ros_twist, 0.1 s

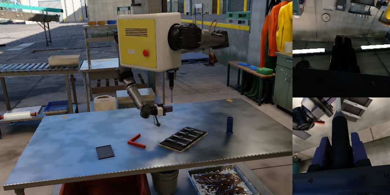R 305 102 382, -22 -15 -97, 57 -82 0, 34. L 293 105 169, 87 -50 -4, 50 87 1, 2. Base. Camera -1060 -1007 819, 68 67 -31, 69 -72 -5

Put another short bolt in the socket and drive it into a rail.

right_twist: {linear: {x: -0.007, y: -0.002, z: -0.017}, angular: {x: 0.00, y: 0.00, z: 0.00}}
right_gripper: {position: 0.000}
left_twist: {linear: {x: 0.000, y: 0.000, z: 0.000}, angular: {x: 0.00, y: 0.00, z: 0.00}}
left_gripper: {position: 0.003}
cmd_vel: {linear: {x: 0.000, y: 0.000}, angular: {z: 0.00}}
